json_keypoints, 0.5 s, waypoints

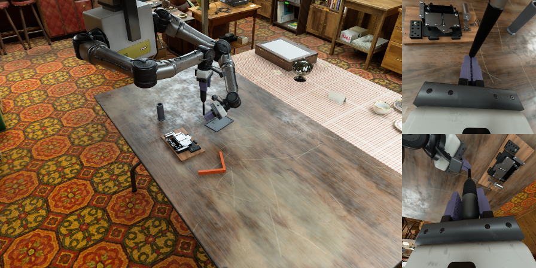R 456 135 281, -1 0 -100, 35 -94 0, 32. L 455 146 84, -45 -76 -47, -86 50 2, 1. Base. Camera 1413 -909 1083, -54 57 -62, 74 68 -2
{"right": {"points": [457.1, 135.3, 401.2, 447.2, 159.3, 281.2, 465.5, 110.3, 281.3]}, "left": {"points": [509.7, 237.0, 139.8, 445.9, 151.3, 84.0, 464.3, 140.5, 83.5]}, "base": [0.0, 0.0, 0.000]}

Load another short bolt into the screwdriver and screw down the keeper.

{"right": {"points": [454.9, 140.6, 402.4, 447.7, 146.7, 282.4, 461.2, 132.0, 282.5]}, "left": {"points": [510.0, 237.1, 140.1, 446.8, 151.0, 84.5, 464.1, 141.0, 84.1]}, "base": [-0.1, 0.0, 0.000]}
